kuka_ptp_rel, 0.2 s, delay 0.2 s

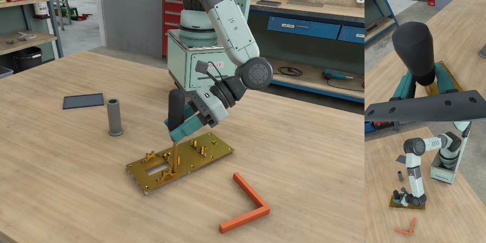R joints -59 63 35 100 -99 83 -29, 242 458 154, 84 0 -54, 0 -100 0, 41. Camera 400 960 506, -28 -80 -53, -95 31 4

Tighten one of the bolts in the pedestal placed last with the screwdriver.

PTP_REL {A1 -0.03, A2 0.07, A3 -0.03, A4 -0.05, A5 -0.02, A6 -0.01, A7 0.02}
GRIP(1.4)
